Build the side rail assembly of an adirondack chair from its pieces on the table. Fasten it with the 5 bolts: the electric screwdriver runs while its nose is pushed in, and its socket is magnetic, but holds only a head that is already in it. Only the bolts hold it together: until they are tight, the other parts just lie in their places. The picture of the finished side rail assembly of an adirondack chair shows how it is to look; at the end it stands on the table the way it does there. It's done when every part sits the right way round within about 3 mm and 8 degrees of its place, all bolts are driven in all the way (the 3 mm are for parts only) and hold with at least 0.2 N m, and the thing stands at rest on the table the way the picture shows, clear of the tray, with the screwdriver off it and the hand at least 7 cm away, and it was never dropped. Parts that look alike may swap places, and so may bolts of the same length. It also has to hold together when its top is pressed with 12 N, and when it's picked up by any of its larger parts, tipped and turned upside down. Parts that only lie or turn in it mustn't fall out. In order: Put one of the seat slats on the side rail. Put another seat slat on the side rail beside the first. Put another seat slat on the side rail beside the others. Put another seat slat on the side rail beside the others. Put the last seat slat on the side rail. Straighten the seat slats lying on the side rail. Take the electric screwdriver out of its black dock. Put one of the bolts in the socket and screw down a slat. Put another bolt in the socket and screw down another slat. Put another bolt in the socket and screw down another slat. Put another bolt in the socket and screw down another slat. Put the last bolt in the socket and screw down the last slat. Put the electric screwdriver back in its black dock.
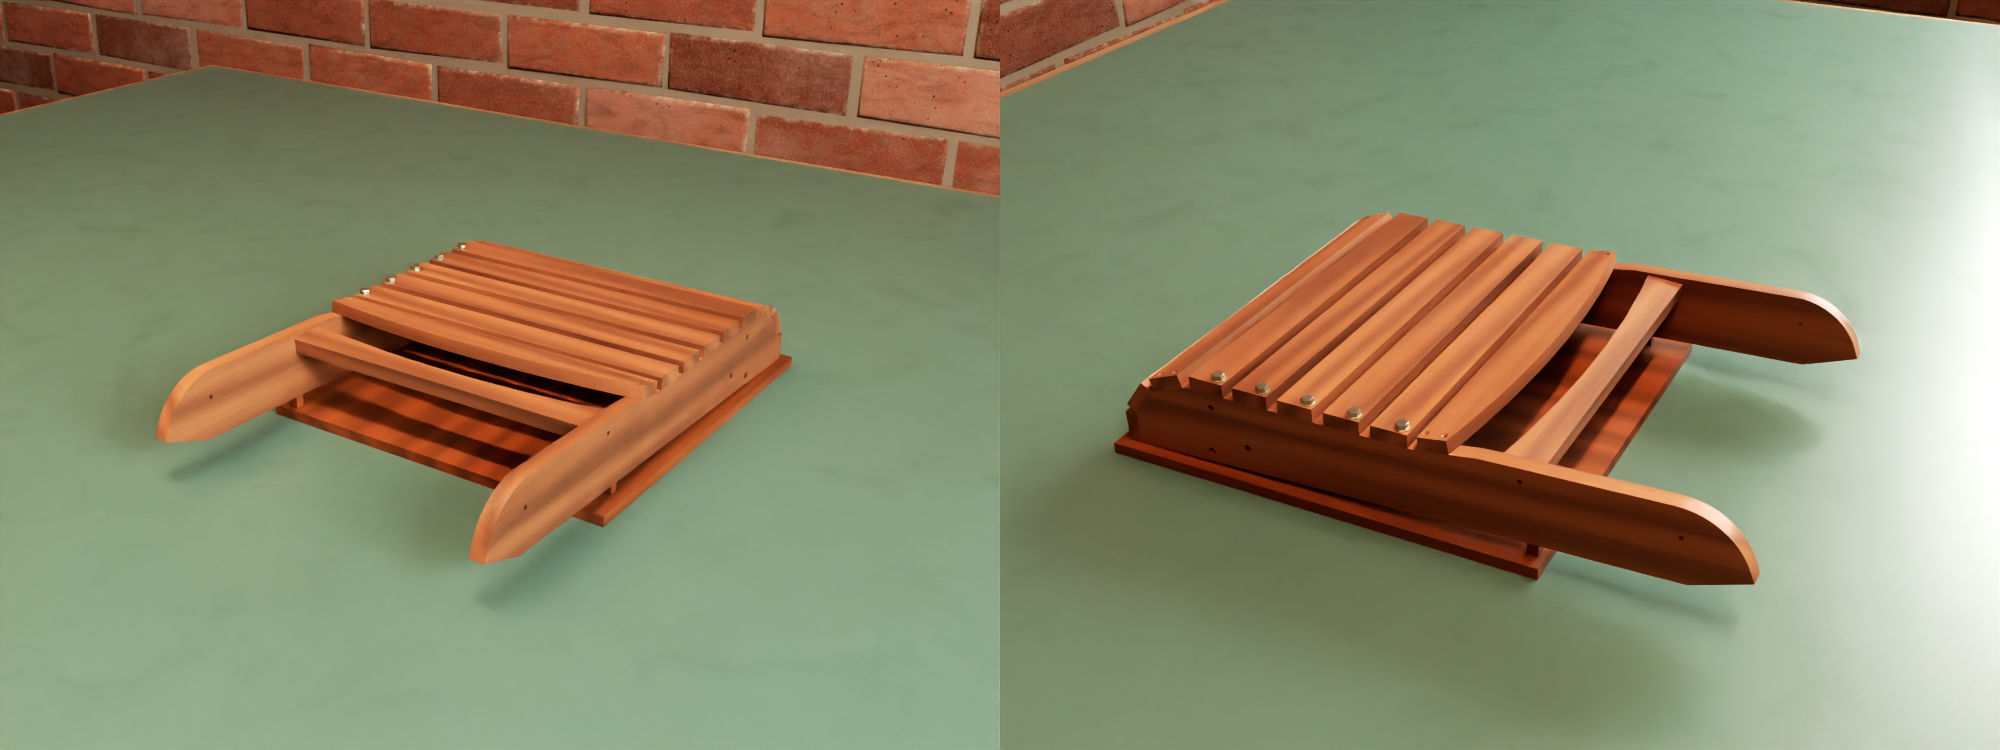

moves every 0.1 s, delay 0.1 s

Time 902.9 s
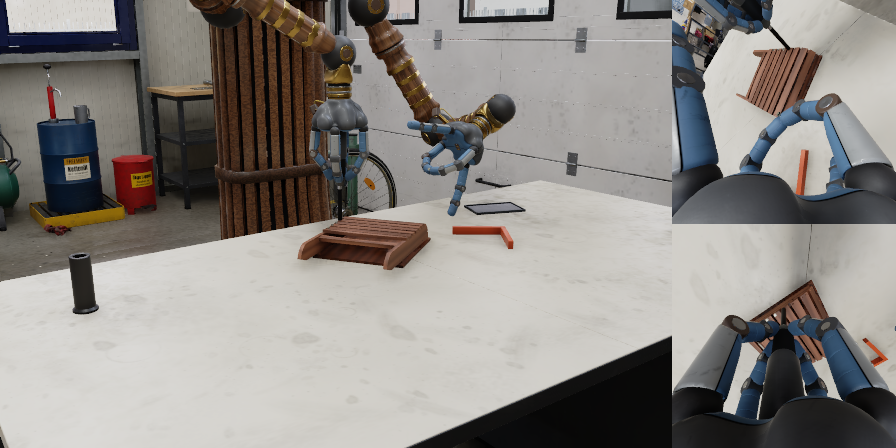C515 R502580670500600499598500479023t500477678i523499679m500519678r480500679e418456640 L559585691427551454446500584000t500507661i641500662m500493662r362500663e585576820

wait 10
R498513501
R498508501
R498503501
R498499501
R498496501
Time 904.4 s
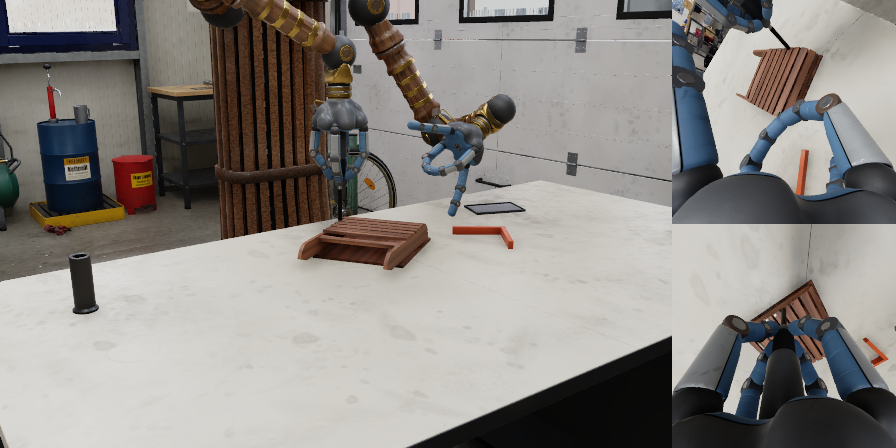C515 R502580670500600499598500478023t500477678i523499679m500519678r480500679e418456640 L559586690427551454446500584000t500507661i641500662m500493662r362500663e585576820

hold
R496500500501500498500
R492501497504500494500e475504501
R487502493507500491500
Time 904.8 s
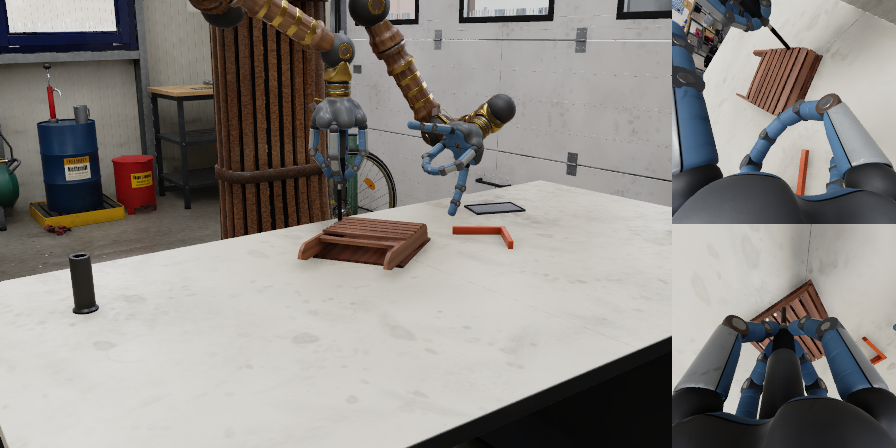C515 R501579670501600500598499478023t500477678i523499679m500519678r480500679e415456641 L560585690427551454446500584000t500507661i641500662m500493662r362500663e585576821

R484503491509500487500m500458466
R482504490510500485500
R481506489511500485500
R482507489510501486500t500531479
